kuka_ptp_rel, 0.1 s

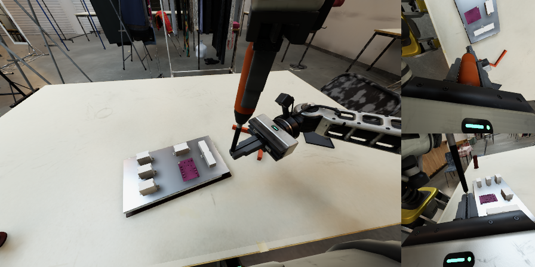R joints 59 75 -77 120 -23 59 -95, 296 -124 145, -25 95 -21, 97 26 0, 2. L joints 137 -6 -94 81 -42 90 -28, 292 -112 309, 0 0 -100, 92 -38 0, 34. Torso joints 297. Base. Head -8 46. Camera 120 -12 411, 69 -10 -72, -15 -99 0

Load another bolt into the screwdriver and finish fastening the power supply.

R: PTP_REL {A1 0.03, A2 -0.09, A3 0.02, A4 0.01, A5 -0.03, A6 -0.07, A7 0.10}
R: GRIP(0.0)
L: GRIP(0.0)
